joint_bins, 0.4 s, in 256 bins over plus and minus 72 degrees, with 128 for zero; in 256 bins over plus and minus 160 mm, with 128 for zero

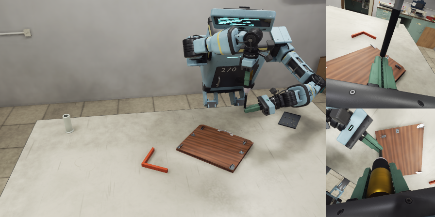R joints 144 17 -87 70 109 -106 2, 554 -92 358, 0 1 -100, 82 -57 0, 35. L joints 94 24 -67 86 -58 41 -58, 553 -80 197, -1 -97 -23, -100 1 0, 1. Torso joints 362. Base. Camera 1791 -573 995, -85 6 -52, 8 100 -3

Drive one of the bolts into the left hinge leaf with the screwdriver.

128 128 128 128 128 128 122 57 128 128 128 128 128 128 128 1 128 128 128 128
